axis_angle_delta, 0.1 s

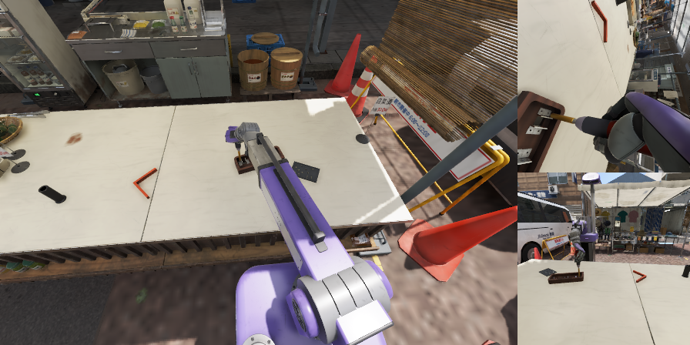R 757 206 930, 57 -26 -78, 26 96 -13, 11, tips 14 33 121, 21 65 123, 4 53 121, -12 55 119, -28 56 107. Base. Head -5 54. Camera 30 165 1653, 58 -5 -81, -9 -100 0

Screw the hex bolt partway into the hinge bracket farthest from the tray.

position: -0.1 0.0 -0.5; rotation: 0.54 0.84 0.01 0.1; gripper: 0.0; thumb: 0.2 1.4 -0.5; index: -0.1 -1.1 -0.2; ring: 0.0 0.0 0.0; little: 0.0 0.1 0.0
base: 0.0 0.0 0.0
